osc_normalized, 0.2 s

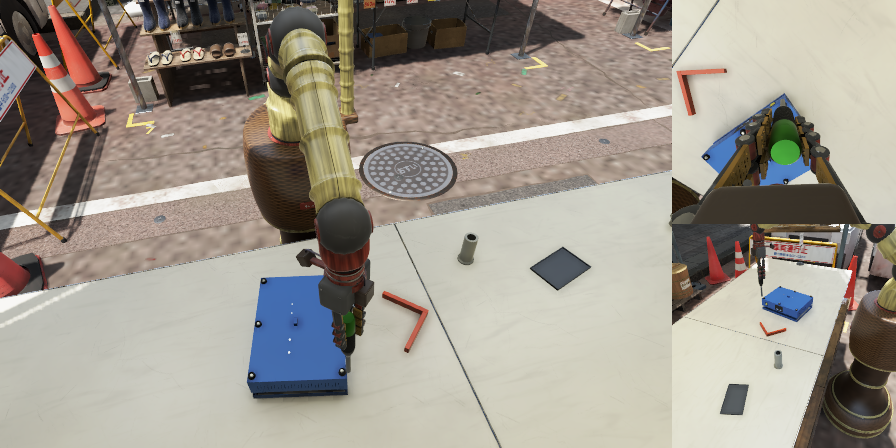R 815 -14 264, 3 -1 -100, 73 -69 3, 30. Base. Camera 1221 -98 961, -70 13 -70, 22 98 -4

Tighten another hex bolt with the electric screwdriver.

[-0.008, -0.027, 0.007, 0.017, -0.007, 0.000, 1.00, 0.000, 0.000, 0.000]
